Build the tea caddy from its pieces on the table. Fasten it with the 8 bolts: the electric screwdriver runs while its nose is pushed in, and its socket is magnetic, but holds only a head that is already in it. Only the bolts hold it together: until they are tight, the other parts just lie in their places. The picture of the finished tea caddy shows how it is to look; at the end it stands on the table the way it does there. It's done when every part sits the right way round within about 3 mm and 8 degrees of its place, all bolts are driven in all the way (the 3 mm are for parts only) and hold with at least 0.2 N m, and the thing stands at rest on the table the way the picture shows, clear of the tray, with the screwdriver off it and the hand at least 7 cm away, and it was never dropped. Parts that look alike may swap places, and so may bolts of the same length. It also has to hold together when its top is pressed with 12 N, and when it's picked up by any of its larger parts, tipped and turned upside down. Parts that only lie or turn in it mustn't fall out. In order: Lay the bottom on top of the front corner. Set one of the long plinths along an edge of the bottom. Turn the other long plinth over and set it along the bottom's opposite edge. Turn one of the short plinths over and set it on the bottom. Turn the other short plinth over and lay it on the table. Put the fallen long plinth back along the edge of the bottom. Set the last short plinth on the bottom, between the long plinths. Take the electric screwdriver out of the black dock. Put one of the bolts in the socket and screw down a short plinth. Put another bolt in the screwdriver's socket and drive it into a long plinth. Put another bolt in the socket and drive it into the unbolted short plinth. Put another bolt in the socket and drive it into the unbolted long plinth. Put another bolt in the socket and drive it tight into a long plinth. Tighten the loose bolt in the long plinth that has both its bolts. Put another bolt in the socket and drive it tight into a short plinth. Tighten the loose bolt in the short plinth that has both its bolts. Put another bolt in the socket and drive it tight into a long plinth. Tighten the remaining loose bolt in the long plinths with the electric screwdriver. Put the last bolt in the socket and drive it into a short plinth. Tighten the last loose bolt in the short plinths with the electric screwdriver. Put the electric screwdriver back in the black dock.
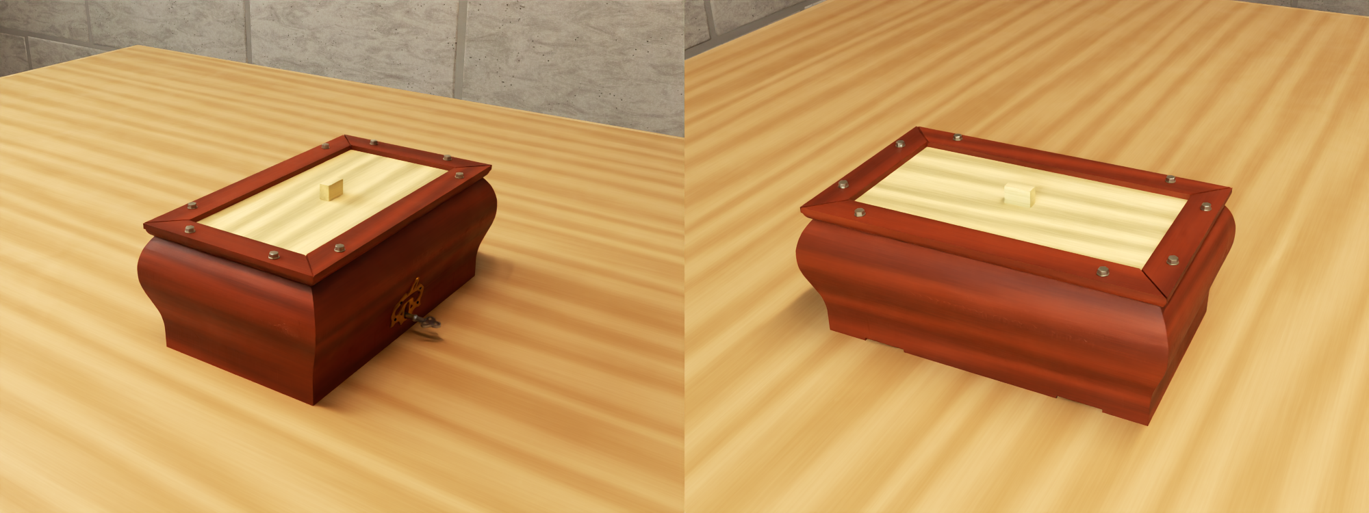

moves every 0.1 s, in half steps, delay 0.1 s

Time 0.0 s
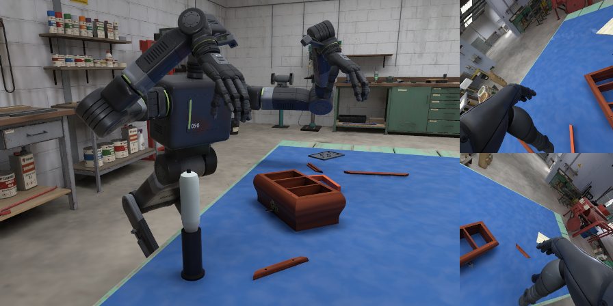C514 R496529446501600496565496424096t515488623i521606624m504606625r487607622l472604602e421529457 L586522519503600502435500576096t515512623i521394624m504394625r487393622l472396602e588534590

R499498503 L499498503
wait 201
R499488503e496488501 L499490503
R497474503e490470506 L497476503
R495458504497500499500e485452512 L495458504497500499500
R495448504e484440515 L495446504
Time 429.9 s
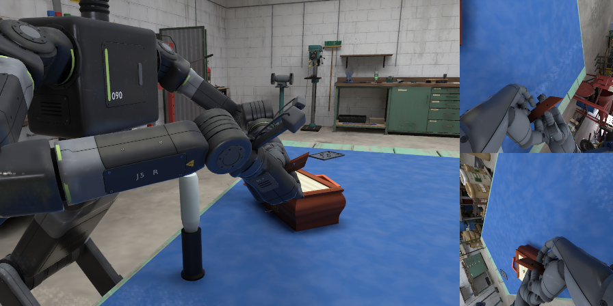C514 R525549405535504594543588480008t517531606i518563607m506545563r490543556l478542551e426533334 L523551404478503403452413509013t517473606i518433608m507456574r490460566l479461559e509546526

Li500505500
Lt500499500i500505500
Lt500502500i500501499
Lt500499499i501503498m500500499r500500499l500500499
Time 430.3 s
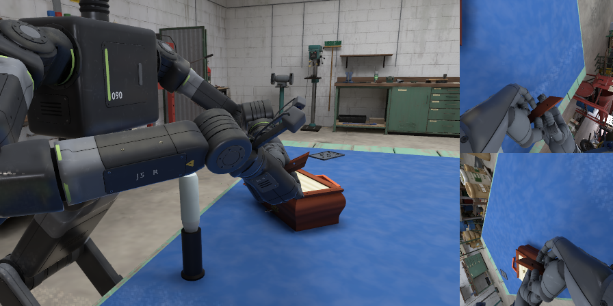C514 R525549405535504594543588480008t517531606i518563607m506545563r490543556l478542551e426533334 L523551404478503403452413509009t518471607i518438609m507456574r490460566l479461559e509546526

Lt500497498i501504497m500500497r500500497l500500497
Lt500497499l501500497
Lt500497499i500505498m500500497r500500497
Lm500500497r500500497l501499498
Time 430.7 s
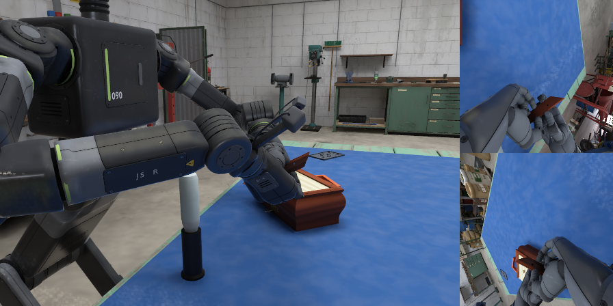C514 R525549405535504594543588480008t517531606i518563607m506545563r490543556l478542551e426533334 L523551404478503403452413509008t518470606i518438607m507456571r490460563l479461557e509546526

Lm500500497l500500498
Li501505498m500500497r500500497l500500498
Lm500500497r500500497l500500498
Lm500500497l500499498
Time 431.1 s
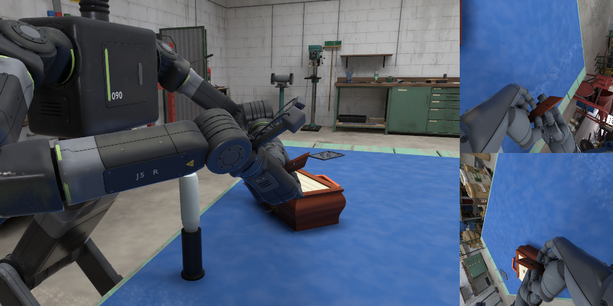C514 R525549405535504594543588480008t517531606i518563607m506545563r490543556l478542551e426533334 L523551404478503403452413509007t518469606i518438608m507456567r490460559l479460554e509546526

Lm500500497r500499498l500499498
L499498503m500499498
Ll500499499
Lr499499499
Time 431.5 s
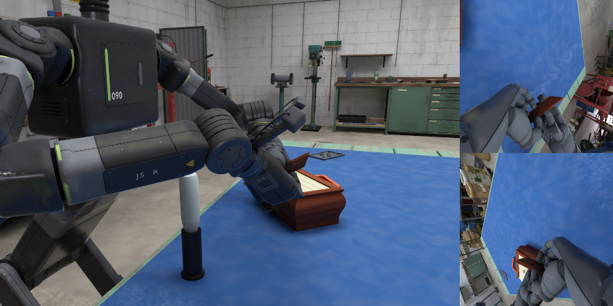C514 R525549405535504594543588480008t517531606i518563607m506545563r490543556l478542551e426533334 L523551404478503403452413509008t518469606i518438608m507455564r491459558l479459552e509546526

hold
Lr499499499
Lr500499499
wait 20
Li501504499
Lt500499500i500501500
Lt500501500i500499500
Lt500502500
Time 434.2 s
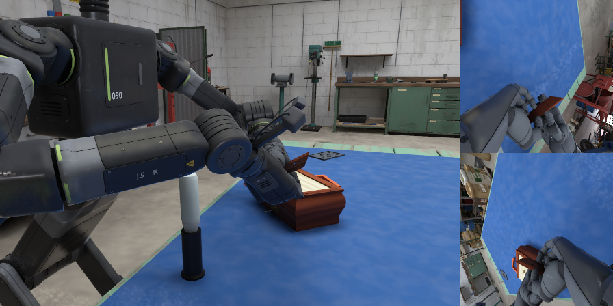C514 R525549405535504594543588480008t517531606i518563607m506545563r490543556l478542551e426533334 L523551404478503403452413509008t518470607i518437608m507455564r490458556l478458552e509546526

Lt500502499i500498499
Lt500503500
Lt499505501i499494500m500500502r500501501l500501501
Lt499504500i499495500m500501505r500501504l500502504
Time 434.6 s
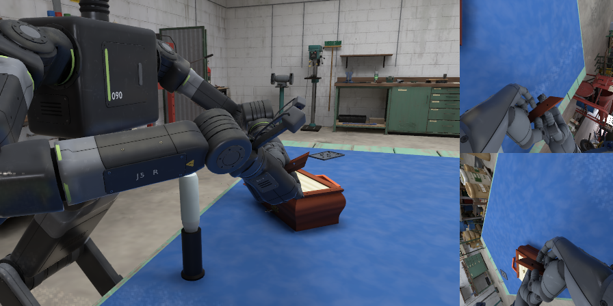C514 R525549405535504594543588480008t517531606i518563607m506545563r490543556l478542551e426533334 L523551404478503403452413509013t518473606i518435607m507455564r490458556l478458552e509546526

Lm500500506l500501503
Lm500500506r500501507l501502503
Lm500500505r500501505l501502503
L498498501r500501504
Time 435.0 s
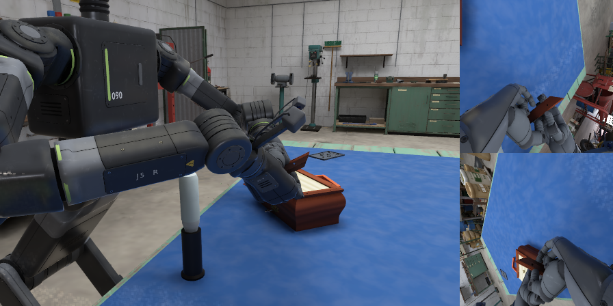C514 R525549405535504594543588480008t517531606i518563607m506545563r490543556l478542551e426533334 L523551404478503403452413509018t517476606i517430608m507456571r490460563l479461556e509546526

L497498499m500501502r500500502l500500502
hold
Ll500499501
Lt500497500i500503500l500499502
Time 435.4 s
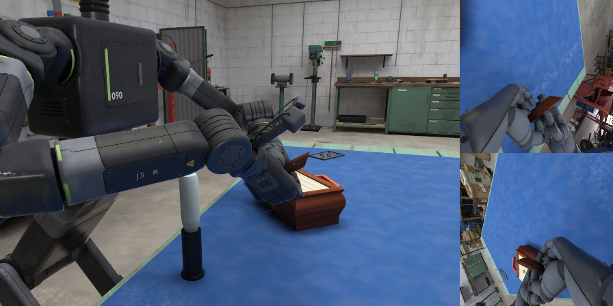C514 R525549405535504594543588480008t517531606i518563607m506545563r490543556l478542551e426533334 L523551403478503403452413509017t517476606i517430608m507457574r490460566l479461558e509546526

Lt501495500i501505500
hold
Li500505500
Li500505500
Lt500498500i501505500
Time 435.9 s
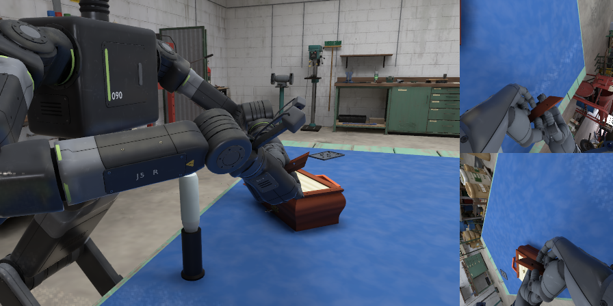C514 R525549405535504594543588480008t517531606i518563607m506545563r490543556l478542551e426533334 L523551403478503403452413509010t518471606i518436608m507457574r490460566l478461560e509546526

Lt499502500i500501500
Lt500499499i501502498m500500499r500500499l500500499
Lt500497498i500503497m500500497r500500497l501500497
Lt500497499
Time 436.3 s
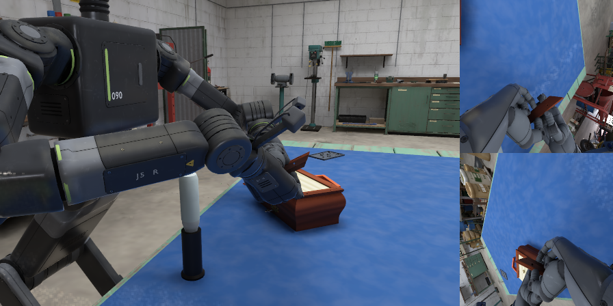C514 R525549405535504594543588480008t517531606i518563607m506545563r490543556l478542551e426533334 L523551403478503403452413509009t517471606i518438607m507457573r490460565l478461559e509547526

Rt499506497 Lt500497499i500505499m500500497r500500497l501499497
Li501505499m500500497r500500497l501500498
Lm500500497l500500498
Lm500500497r500500497l500500498
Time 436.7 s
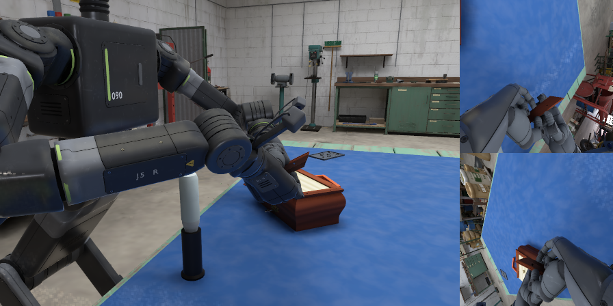C514 R525549405535504594543588480008t517531606i518563607m506545563r490543556l478542551e426533334 L523551403478503403452413509007t518469606i518438608m507457569r490460561l479460556e509547526

Lm500500497l500500498
Lm500500497r500499497l500499498
Lm500499498l500499498
Lm500499498
Lr499499499l500499499
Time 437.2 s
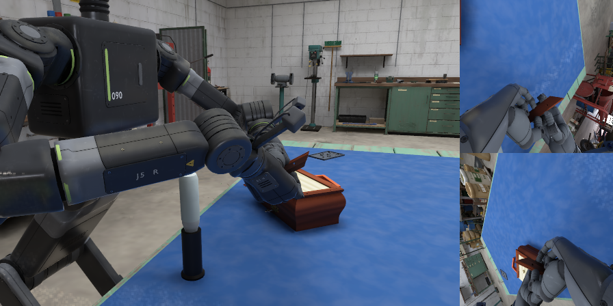C514 R525549405535504594543588480008t517531606i518563607m506545563r490543556l478542551e426533334 L523551403478503403452413509008t517469606i518438608m507456564r490459557l479459552e509547526

Lm500499499
Lr500498499
hold
hold
Rt500506497
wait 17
Ri501494498
Rt500503499i500497499
Rt500499500i500500499
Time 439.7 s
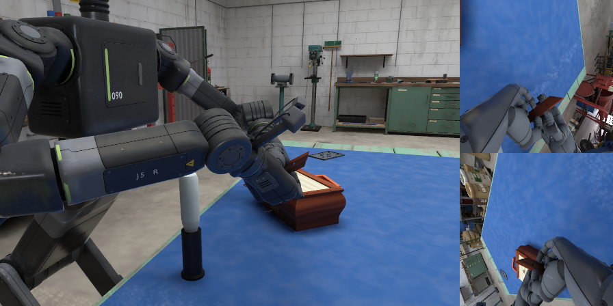C514 R525549405535504594543588480008t517531606i518563607m506545563r490543556l478542551e426533334 L523551403478503403452413509008t518469606i518438608m507455563r490457556l478458552e509547526

Ri500501500
Rt500498500i500502500
Rt500497500i500503500m500500501
Rt500492502i499507500m500499505r500500503l500499501 L498498501
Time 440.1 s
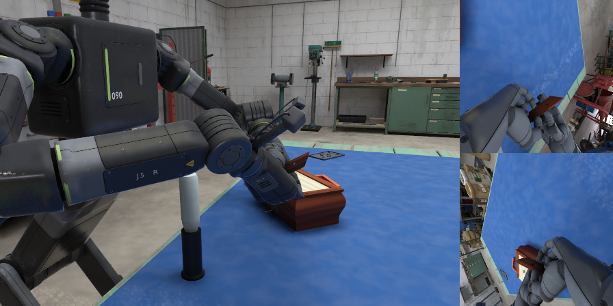C514 R525549405535504594543588480011t517529606i518565607m506545563r490543556l478542551e426533334 L523551403478503403452413509008t518469606i518438608m507455563r490457556l478458552e509546526

Rm500498507r500498506l501498505
Rt500496500m500499507r500499504l501497505
Rm500500506r500498505l501499505
Rr500498503l500499504
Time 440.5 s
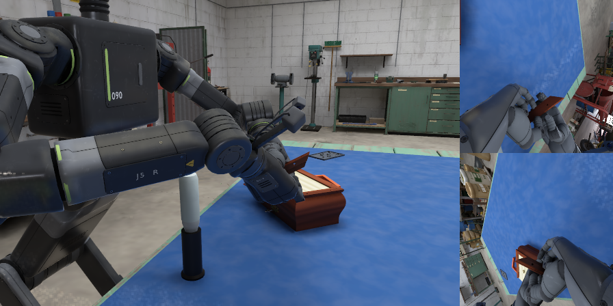C514 R525549405535504594543588480019t517523607i517571607m506543572r490542562l479539556e426533334 L523551403478503403452413509008t518469606i518438608m507455563r490457556l478458552e509547525

R498498501i500501500r500498503l500500503
R497498497r500500502
R495498491m500500501l500500501
R494498485r500500501
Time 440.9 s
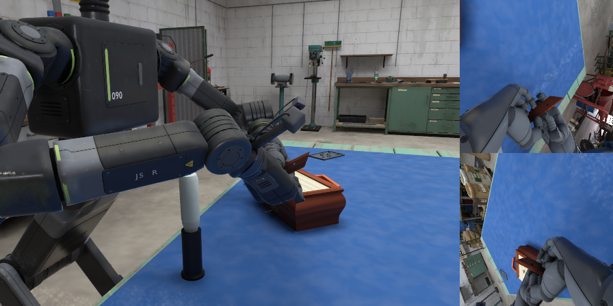C514 R525549404535504594543588480020t517523607i517572607m506544574r490540565l478539559e425533334 L523551403478503403452413509008t518469606i518438608m507455563r490457556l478458552e509547525

R492498473 Lt500499499
R488496457
R484496448
R481498445
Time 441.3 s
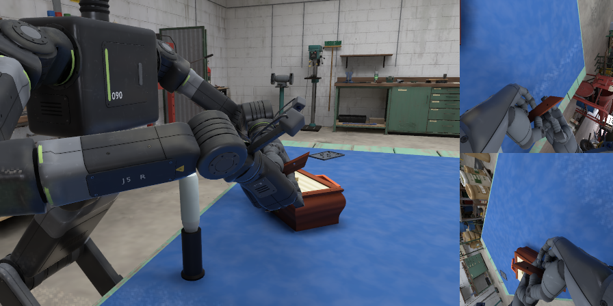C514 R523549396535504594543588480020t517523607i517572607m506544574r490540566l478539559e421531332 L523551403478503403452413509008t518470606i518438608m507455563r490457556l478458552e509547525

R485498454
R488498468
R494498483
hold
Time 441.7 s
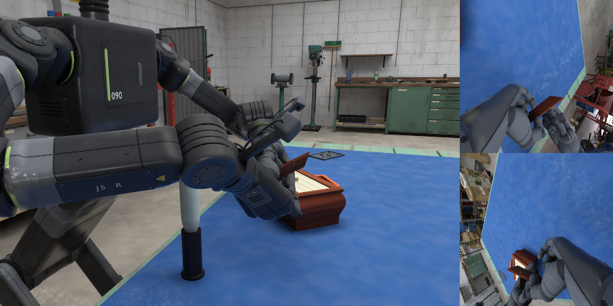C514 R521549389535504594543588480020t517523607i517572607m506544574r490540566l478539559e417530331 L523551403478503403452413509008t518470606i518438608m507455563r490457556l478458552e509547525

hold
R499498503
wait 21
Lt499498499
hold
Le492510497
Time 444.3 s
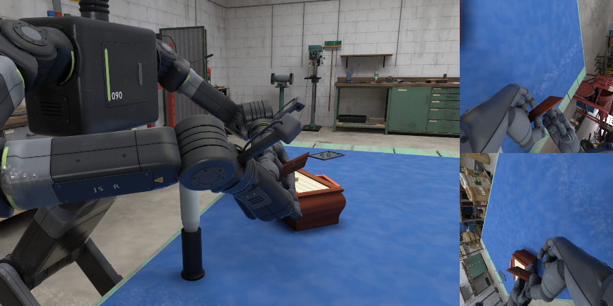C514 R521549389535504594543588480020t517523607i517572607m506544574r490540566l478539559e417530331 L523551403478503403452413509008t517470606i518438608m507455563r490457556l478458552e509547525

Le474534488
Le457554478
Le446564471
L499496503499498498500e441562465
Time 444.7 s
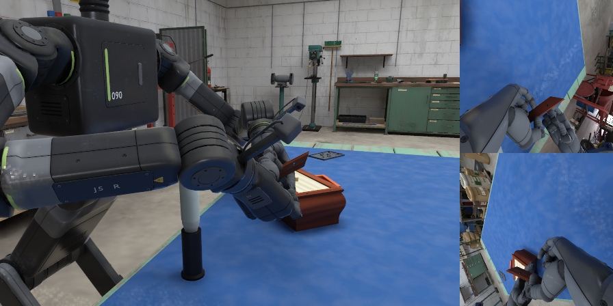C514 R521549389535504594543588480020t517523607i517572607m506544574r490540566l478539559e417530331 L523551403478503403452413509008t517469606i518438608m507455563r490457556l478458552e501556522

Le437560458
L498498501e435556452
L498500501500500500500e432550445
Le430544441
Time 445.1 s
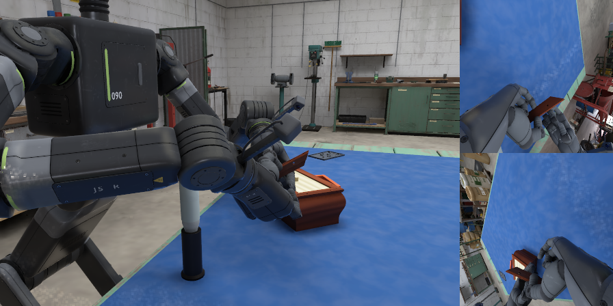C514 R521549389535504594543588480020t517523607i517572607m506544574r490540566l478539559e417530331 L523551403478503402452413508008t517469606i518438608m507455563r490457556l478458552e488567513

Le428536435
Le429530431
R496496500496500500500 L500496506502500499500e450518448
R492492495491500499500 L502496516507500495500
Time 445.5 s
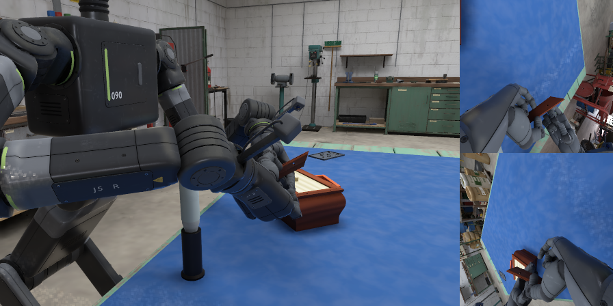C514 R520549388535504594543588480020t517523607i517572607m506544574r490540566l478539559e416530331 L523551403478503403452413508008t517469606i518438608m507455563r490457556l478458552e475573500

R482482486482498498500 L504492528515502490500e532488522
R472474478473494497500 L505488541525504486500e562474545
R468466472466492496500 L504484550530506482500e572466547
R468464467464492497500 L506484554531506482500
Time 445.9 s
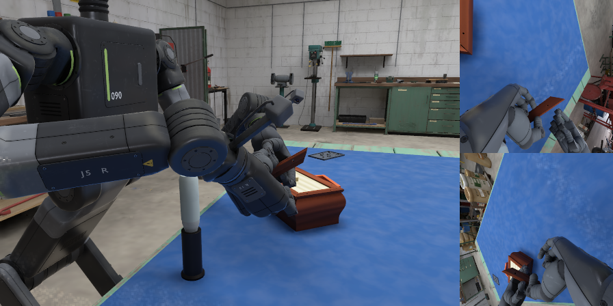C514 R516546385533517593545583469020t517523607i517572607m506544574r490540566l478539559e413523328 L524550409477517404446416498008t517469606i518438608m507455563r490457556l478458552e484569507

R468466467464492495500 L506486554531506482500
R469470469466492494500 L507488551531506482500
R470476473467490491500 L509490552531506482500
R474480476469486491500 L509488552531506482500t500499499
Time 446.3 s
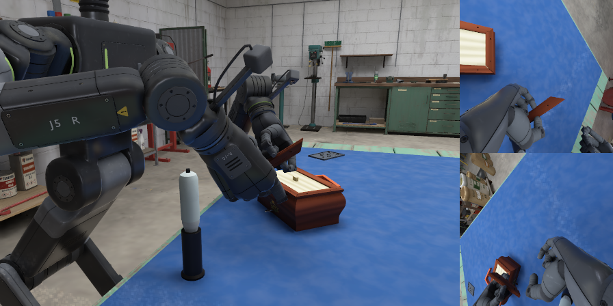C514 R510542377529538588550572452020t517523607i517572607m506544574r490540566l478539559e408516325 L525548419477541412435426483008t517469606i518438608m507455563r490457556l478458552e494563512

R474480476468484489500 L507486551531508482500
R474478476468486489500 L506486549529510480500e544460526
R472480477468486489500 L505490547528514478500e546452542
R472480478470484488500 L505498545526516479500t500498499e539452547
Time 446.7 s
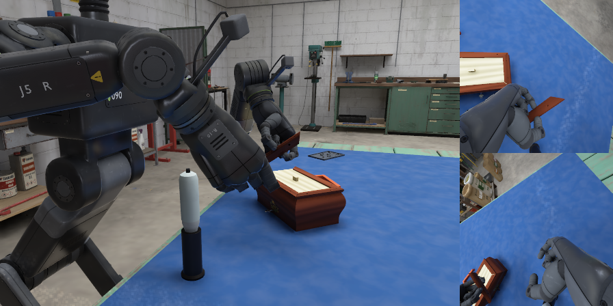C514 R504539371524556579561555443020t517523607i517572607m506544574r490540566l478539559e403511324 L526546429480562424424441473008t517470606i518438608m507455563r490457556l478458552e502555518

R474482478470482490500 L504502544524518478500
R475486475470482490500 L505502541524520478500e510482526
R475488475472480489500 L505500541524520478500
R476488477472480489500 L503498542522518479500
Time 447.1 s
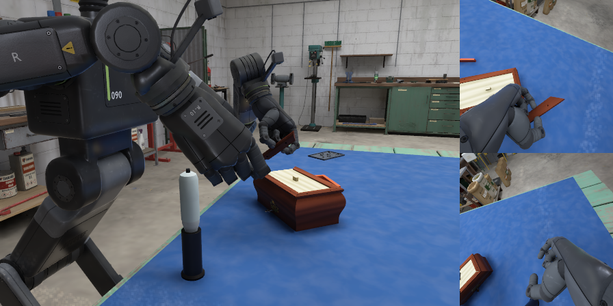C514 R498537365520570569572538441020t517523607i517572607m506544574r490540566l478539559e397507324 L527546437481577439413459475008t517470607i518438608m507455563r490457556l478458552e506550525

R475490480473480491500 L503500542522518479500
R474490482472478489500 L503502542524518478500
R474490482473478491500 L504502544524518478500
R478492481473478491500 L504502544524520478500
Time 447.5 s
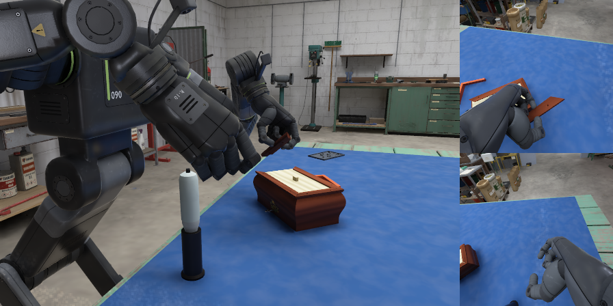C514 R493536360516581557582521447020t517523607i517572607m506544574r490540566l478539559e391503325 L527547445488588454405477481008t517470607i518438608m507455563r490457556l478458552e508545532

R478494481474476493500 L504504544522520479500
R475500480474476493500 L504506544520522479500
R475502480474476495500 L504508544517524478500
R475502480474476495500 L503510542514528480500
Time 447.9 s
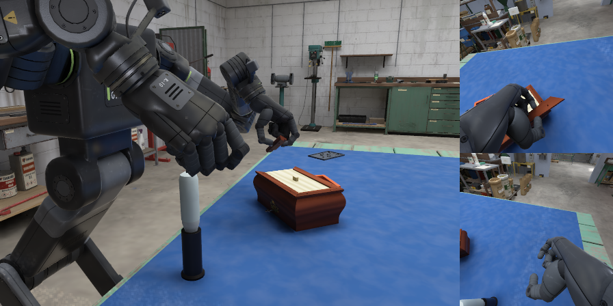C514 R488536354512589543591508459020t517523607i517572607m506544574r490540566l478539559e385500326 L528548454496595470400494493008t517470607i518438608m507455563r490457556l478458552e507541541

R477500479474474495500 L505512541513528482500
R478500481475474497500 L506512543513528482500
R481500484477478496500 L506514545514530482500
R487500488481484496500 L506512545514530480500
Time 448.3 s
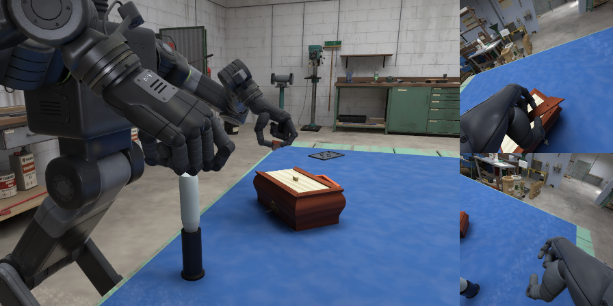C514 R483537349509595529597499475020t517523607i517572607m506544574r490540566l478539559e381496327 L528551462504598479401507513008t517470607i518438608m507455563r490457556l478458552e501535555

R491500493489490498500 L506514545514530480500
L506514543513528482500
L506514543513528482500
L506514545513528482500
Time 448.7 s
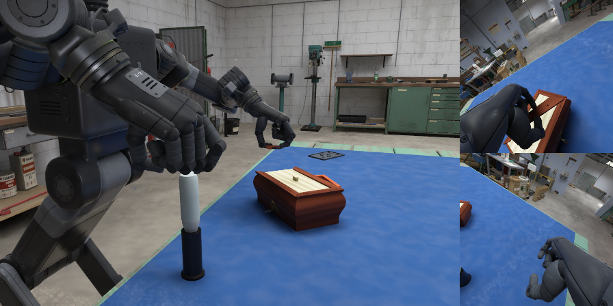C514 R481537347509597522598496481020t517523607i517572607m506544574r490540566l478539559e379495327 L529554471514598487408517535008t517470607i518438608m507455563r490457556l478458552e494527569

L507516547511530483500
L506518549506532487500
L507522553503534490500
L510524554500536494500t501498498
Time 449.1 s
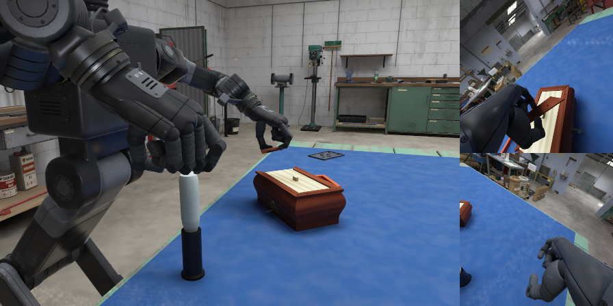C514 R482537347508597522598496481020t517523607i517572607m506544574r490540566l478539559e380495327 L530558481522597490420524555008t517470607i518438608m507455563r490457556l478458552e484511580

L510526554500538496500
L506528554499538496500
L503526548499534496500
L506518538499526496500t499498499
